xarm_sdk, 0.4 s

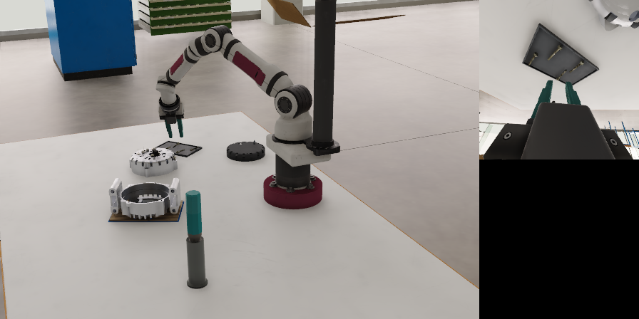R 199 -533 816, -21 -46 -86, 94 -35 -4, 26. Camera 748 1583 1561, -32 -87 -36, -93 36 -2
arm.set_servo_cartesian([199.1, -532.6, 816.1, -177.5, 30.5, 70.6])
arm.set_gripper_position(277)

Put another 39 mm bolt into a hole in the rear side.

arm.set_servo_cartesian([188.8, -553.3, 813.1, -177.2, 36.2, 54.9])
